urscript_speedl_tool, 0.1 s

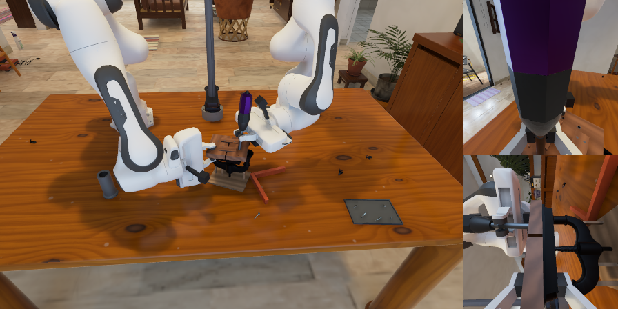R -58 537 672, 89 0 46, 0 100 0, 34. L 32 466 670, -88 3 -48, -48 -1 88, 12. Camera 669, 1 63 78, 100 -1 0

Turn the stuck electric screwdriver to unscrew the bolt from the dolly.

speedl(in_tool([0.000, 0.000, 0.000, 0.00, 0.00, 0.00]), a=5) # right
rq_move(255) # right
speedl(in_tool([0.000, 0.000, 0.000, 0.00, 0.00, 0.00]), a=5) # left
rq_move(173) # left
